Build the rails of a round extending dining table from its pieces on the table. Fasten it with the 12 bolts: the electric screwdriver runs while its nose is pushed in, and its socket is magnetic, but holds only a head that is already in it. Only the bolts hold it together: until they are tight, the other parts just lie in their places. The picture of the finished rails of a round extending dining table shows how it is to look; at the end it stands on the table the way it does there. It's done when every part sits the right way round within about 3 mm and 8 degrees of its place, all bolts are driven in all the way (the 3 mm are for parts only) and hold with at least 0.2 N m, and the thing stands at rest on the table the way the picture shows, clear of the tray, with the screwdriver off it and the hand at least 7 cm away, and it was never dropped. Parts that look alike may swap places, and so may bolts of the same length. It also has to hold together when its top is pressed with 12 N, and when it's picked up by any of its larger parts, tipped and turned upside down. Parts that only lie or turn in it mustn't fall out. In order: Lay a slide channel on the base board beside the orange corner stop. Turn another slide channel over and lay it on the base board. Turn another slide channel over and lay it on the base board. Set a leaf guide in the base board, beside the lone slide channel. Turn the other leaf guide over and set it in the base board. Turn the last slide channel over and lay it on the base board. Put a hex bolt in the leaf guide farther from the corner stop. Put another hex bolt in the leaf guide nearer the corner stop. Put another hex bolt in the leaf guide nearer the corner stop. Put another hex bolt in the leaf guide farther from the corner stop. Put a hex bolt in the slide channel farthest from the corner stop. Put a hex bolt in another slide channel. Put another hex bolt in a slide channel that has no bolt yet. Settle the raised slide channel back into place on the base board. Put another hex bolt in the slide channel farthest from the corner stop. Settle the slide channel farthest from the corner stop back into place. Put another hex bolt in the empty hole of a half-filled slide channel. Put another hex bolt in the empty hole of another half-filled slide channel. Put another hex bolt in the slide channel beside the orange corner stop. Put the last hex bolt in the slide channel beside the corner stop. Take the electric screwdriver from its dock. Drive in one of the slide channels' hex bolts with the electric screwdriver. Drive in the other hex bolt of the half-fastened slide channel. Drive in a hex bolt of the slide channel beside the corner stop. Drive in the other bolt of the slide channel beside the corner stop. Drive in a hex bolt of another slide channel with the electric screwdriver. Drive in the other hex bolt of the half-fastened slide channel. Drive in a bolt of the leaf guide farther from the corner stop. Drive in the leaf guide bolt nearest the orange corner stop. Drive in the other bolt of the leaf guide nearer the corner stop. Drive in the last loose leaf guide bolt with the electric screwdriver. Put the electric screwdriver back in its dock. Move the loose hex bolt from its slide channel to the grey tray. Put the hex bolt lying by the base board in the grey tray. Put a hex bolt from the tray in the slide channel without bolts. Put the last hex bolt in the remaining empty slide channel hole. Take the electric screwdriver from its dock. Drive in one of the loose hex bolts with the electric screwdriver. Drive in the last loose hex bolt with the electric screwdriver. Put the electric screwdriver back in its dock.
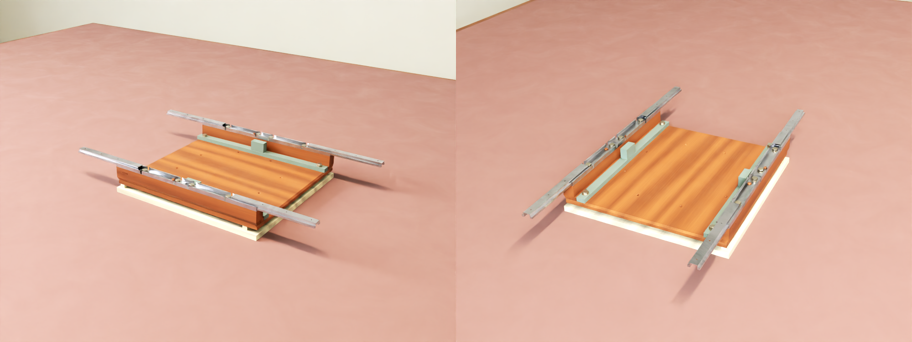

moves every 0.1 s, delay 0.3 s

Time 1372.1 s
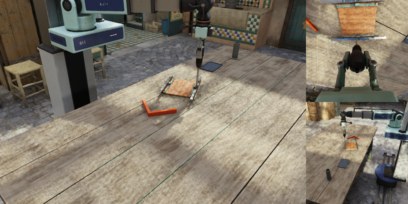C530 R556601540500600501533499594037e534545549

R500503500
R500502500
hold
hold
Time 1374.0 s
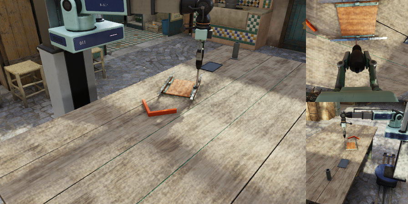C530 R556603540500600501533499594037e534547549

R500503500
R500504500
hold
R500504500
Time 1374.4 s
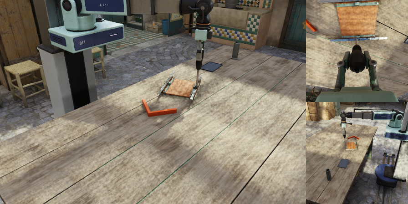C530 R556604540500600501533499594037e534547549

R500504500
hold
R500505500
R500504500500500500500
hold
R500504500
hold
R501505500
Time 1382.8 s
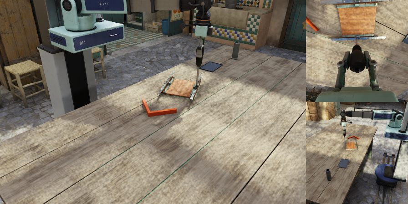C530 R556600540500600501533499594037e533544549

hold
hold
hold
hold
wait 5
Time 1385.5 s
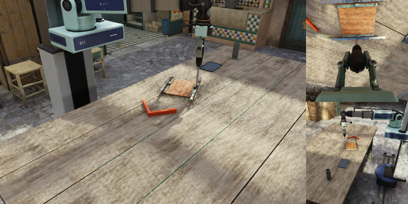C530 R556600540500600501533499594037e533544549

hold
hold
hold
hold
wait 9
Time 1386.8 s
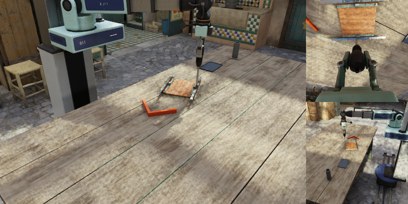C530 R556600540500600501533499594037e533544549

hold
hold
hold
hold
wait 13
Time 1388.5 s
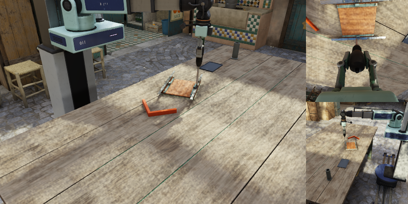C530 R556600540500600501533499594037e533544549

hold
hold
hold
hold
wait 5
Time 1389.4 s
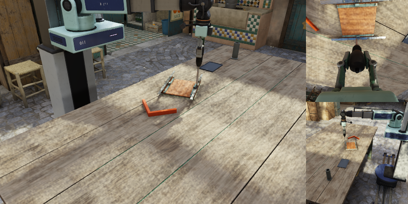C530 R556600540500600501533499594037e533544549

hold
hold
hold
hold
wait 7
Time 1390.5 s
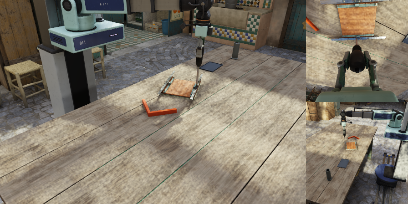C530 R556600540500600501533499594037e533544549

hold
hold
hold
hold
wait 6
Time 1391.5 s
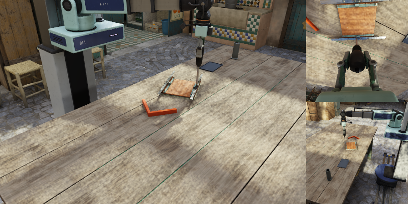C530 R556600540500600501533499594037e533544549

hold
hold
hold
hold
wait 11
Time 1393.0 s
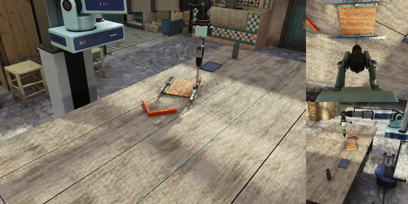C530 R556600540500600501533499594037e533544549

hold
hold
hold
hold
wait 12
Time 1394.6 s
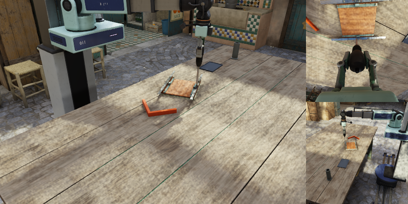C530 R556600540500600501533499594037e533544549

hold
hold
hold
hold
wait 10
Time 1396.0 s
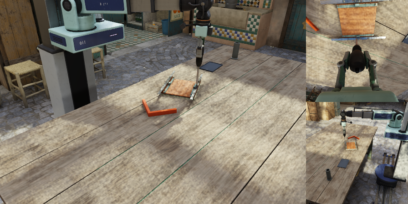C530 R556600540500600501533499594037e533544549

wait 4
R500500500
R500503500
R500505500
R500506500
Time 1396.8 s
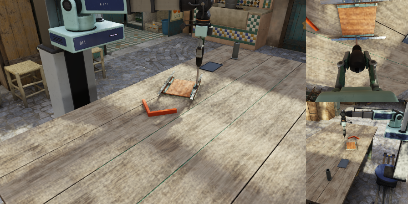C530 R556600540500600501533499594037e533544549

R500506500
R500506500
R500505500
hold
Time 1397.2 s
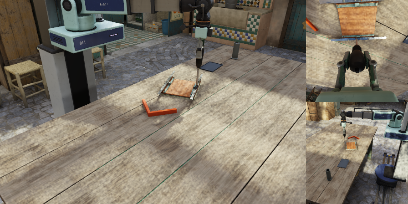C530 R556601540500600501533499594037e533545549

hold
hold
hold
hold
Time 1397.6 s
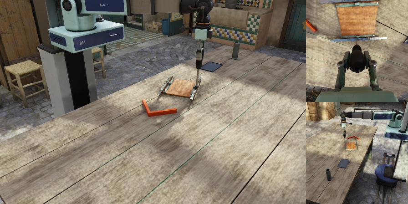C530 R556603540500600501533499594037e533547549

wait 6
R500501500
R500503499
R500504499
R500505499
hold
hold
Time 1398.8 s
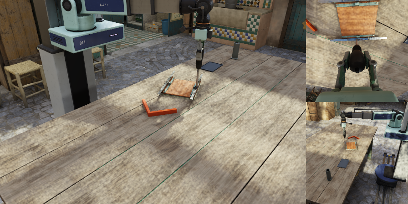C530 R556603540500600501533499594037e533547549

R500503500
R500504500
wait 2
R500504500
hold
R500505500
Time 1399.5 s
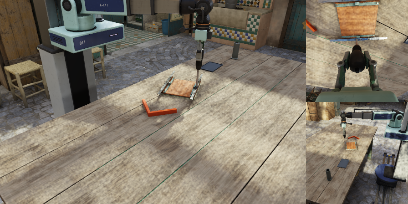C530 R556604540500600501533499594037e533548549

hold
hold
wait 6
R500505499
hold
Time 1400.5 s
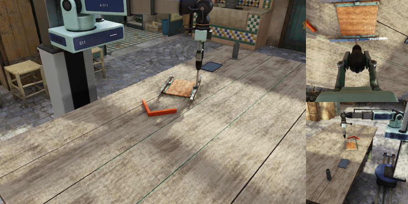C530 R556604540500600501533499594037e533548549

hold
hold
hold
hold
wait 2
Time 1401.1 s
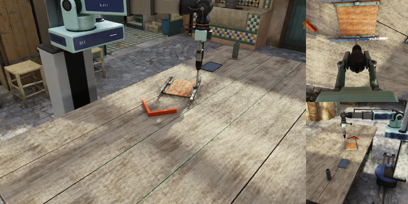C530 R556604540500600501533499594037e533548548

hold
hold
hold
hold
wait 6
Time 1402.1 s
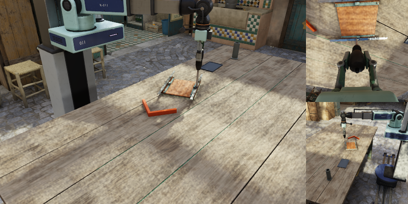C530 R556604540500600501533499594037e533548548

hold
hold
hold
hold
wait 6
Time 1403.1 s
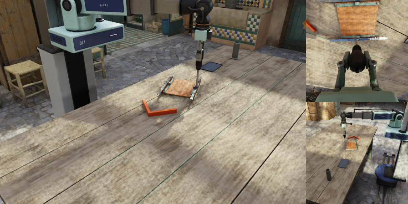C530 R556604540500600501533499594037e533548548

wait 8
R500504499
hold
R500505499
hold
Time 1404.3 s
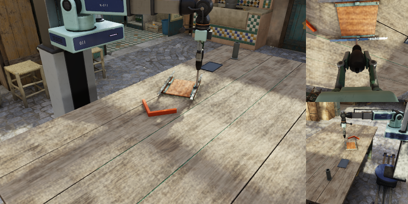C530 R556604540500600502533499594037e533548548

hold
hold
hold
R500505499499500500500
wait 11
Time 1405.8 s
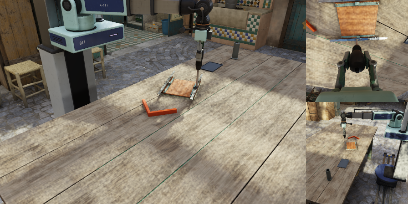C530 R556604540500600502533498594037e533548548

hold
hold
hold
hold
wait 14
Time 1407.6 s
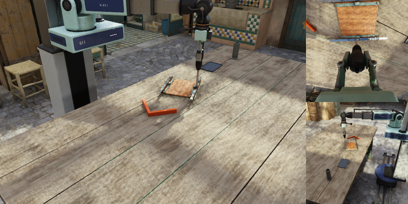C530 R556604540500600502533498594037e533548548

hold
hold
hold
hold
hold
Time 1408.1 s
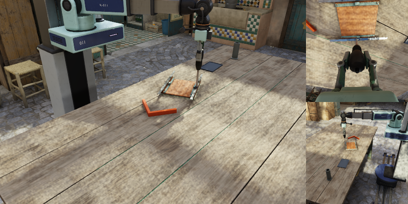C530 R556604540500600502533498594037e533548548

hold
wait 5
R500504498
R500503498
R500501499
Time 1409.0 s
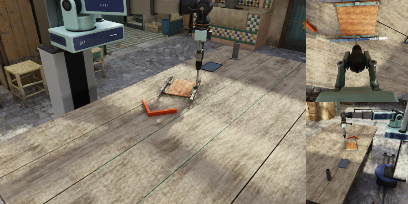C530 R556604540500600502533498594037e533548548

R500500499
R500499499
hold
hold
R500502499
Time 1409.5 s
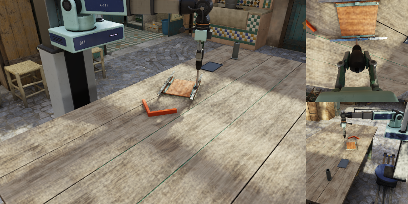C530 R556604540500600502533498594037e533547548

hold
hold
hold
hold
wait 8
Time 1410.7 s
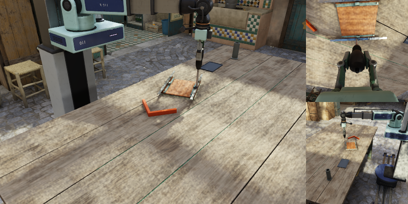C530 R556603540500600502533498594037e533547548

hold
hold
hold
hold
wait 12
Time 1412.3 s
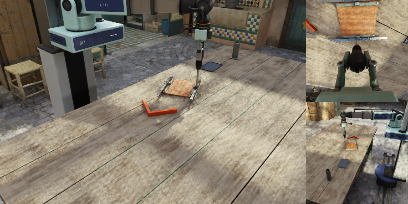C530 R556603540500600502533498594037e533547548

hold
hold
hold
hold
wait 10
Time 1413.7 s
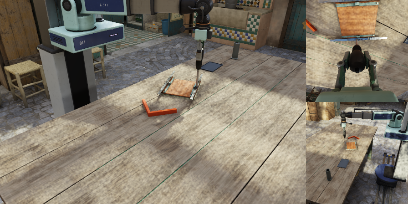C530 R556603540500600502533498594037e533547548

hold
hold
hold
hold
R500502500
R500502501
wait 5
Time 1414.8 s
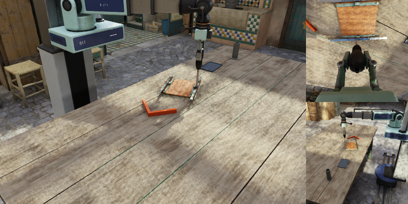C530 R556603540500600501533499594037e533547549

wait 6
R500501500
hold
R500500500
R500499500
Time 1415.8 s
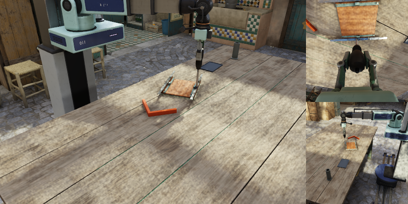C530 R556603540500600501533499594037e533547549

hold
hold
hold
hold
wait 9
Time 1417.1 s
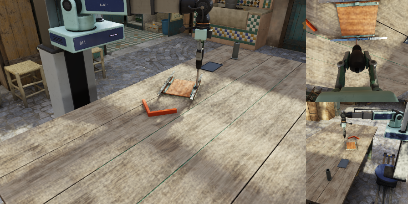C530 R556603540500600501533499594037e533547549

hold
hold
hold
hold
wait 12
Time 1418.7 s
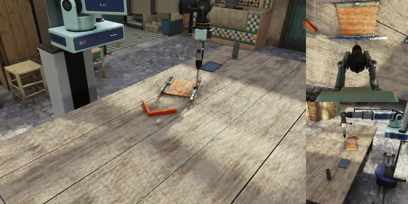C530 R556603540500600501533499594037e533547549

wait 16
R500498500
R500496500
R500494500
R500493500
R500493500
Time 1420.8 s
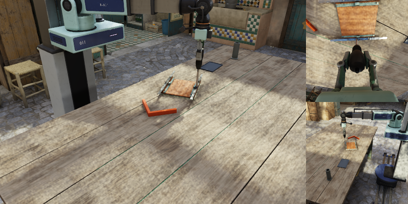C530 R556603540500600501533499594037e533547549

hold
hold
hold
hold
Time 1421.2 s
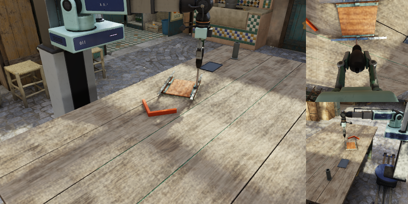C530 R556601540500600501533499594037e533545549

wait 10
R500499501
R501499502
R501499503
R501499503
R500498503
R500498503
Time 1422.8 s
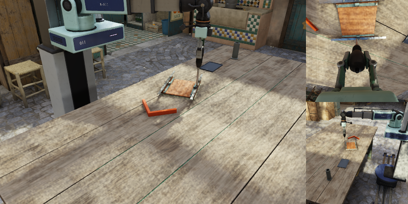C530 R556601541500600501533499594037e533545549

hold
R501499502
R501499502
R501499503
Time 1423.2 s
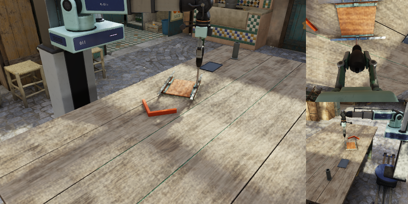C530 R556601542500600501533499594037e533545550

hold
hold
hold
hold
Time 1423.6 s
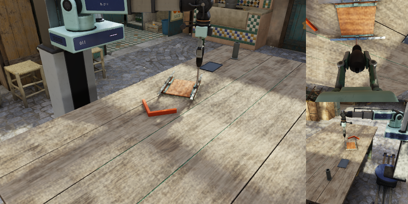C530 R557601542500600500533500594037e534545551

hold
hold
hold
hold
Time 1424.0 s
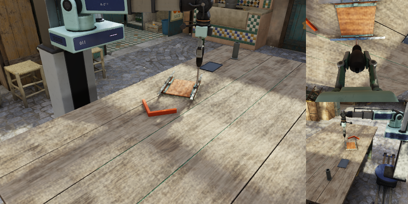C530 R557601542500600500533500594037e534545551

hold
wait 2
R500499499
R499499497
R498499495
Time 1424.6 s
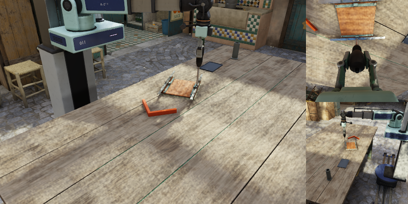C530 R557601542500600500533500594037e534545551

R497499494
hold
hold
R500499499
hold
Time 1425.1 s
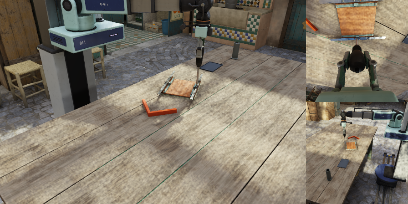C530 R556601541500600501533499594037e533545550

hold
hold
hold
hold
hold
